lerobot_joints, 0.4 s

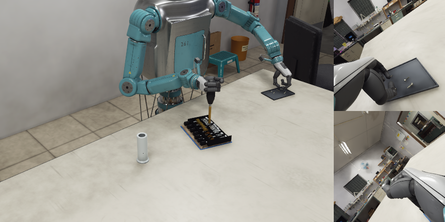R joints 4 17 -26 125 -61 -42 156, 522 -169 216, 86 50 9, 50 -87 5, 0, tips 36 63 103, 20 34 72, 6 33 71. L joints 13 68 -27 112 40 -42 48, 469 354 19, 4 -17 -98, -100 -5 -3, 3, tips 18 -34 107, 18 -60 108, 6 -44 74. Torso joints 261. Base. Camera 1350 -1232 823, -65 58 -48, 67 75 0
{"right_j1.pos": 3.6, "right_j2.pos": 17.5, "right_j3.pos": -26.3, "right_j4.pos": 124.6, "right_j5.pos": -61.4, "right_j6.pos": -42.4, "right_j7.pos": 156.4, "right_grip.pos": 0, "right_thumb_x.pos": 36.0, "right_thumb_y.pos": 63.0, "right_thumb_z.pos": 102.5, "right_index_x.pos": 19.5, "right_index_y.pos": 34.4, "right_index_z.pos": 72.2, "right_middle_x.pos": 5.7, "right_middle_y.pos": 33.4, "right_middle_z.pos": 71.2, "left_j1.pos": 12.9, "left_j2.pos": 67.9, "left_j3.pos": -27.1, "left_j4.pos": 111.9, "left_j5.pos": 39.8, "left_j6.pos": -42.1, "left_j7.pos": 47.6, "left_grip.pos": 3, "left_thumb_x.pos": 17.5, "left_thumb_y.pos": -33.8, "left_thumb_z.pos": 106.7, "left_index_x.pos": 18.1, "left_index_y.pos": -59.9, "left_index_z.pos": 108.0, "left_middle_x.pos": 6.4, "left_middle_y.pos": -43.6, "left_middle_z.pos": 74.3, "t1.pos": 260.9, "forward.pos": 0.0, "left.pos": 0.0, "turn_left.pos": 0.0}

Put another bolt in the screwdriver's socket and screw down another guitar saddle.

{"right_j1.pos": 3.5, "right_j2.pos": 17.6, "right_j3.pos": -26.0, "right_j4.pos": 124.7, "right_j5.pos": -61.3, "right_j6.pos": -42.2, "right_j7.pos": 156.5, "right_grip.pos": 0, "right_thumb_x.pos": 34.0, "right_thumb_y.pos": 65.4, "right_thumb_z.pos": 101.3, "right_index_x.pos": 22.4, "right_index_y.pos": 44.4, "right_index_z.pos": 56.4, "right_middle_x.pos": 6.3, "right_middle_y.pos": 44.3, "right_middle_z.pos": 57.1, "left_j1.pos": 12.9, "left_j2.pos": 67.9, "left_j3.pos": -27.1, "left_j4.pos": 111.9, "left_j5.pos": 39.8, "left_j6.pos": -42.1, "left_j7.pos": 47.6, "left_grip.pos": 3, "left_thumb_x.pos": 17.6, "left_thumb_y.pos": -33.9, "left_thumb_z.pos": 106.7, "left_index_x.pos": 18.0, "left_index_y.pos": -59.8, "left_index_z.pos": 107.9, "left_middle_x.pos": 6.4, "left_middle_y.pos": -43.8, "left_middle_z.pos": 73.8, "t1.pos": 261.0, "forward.pos": 0.0, "left.pos": 0.0, "turn_left.pos": 0.0}
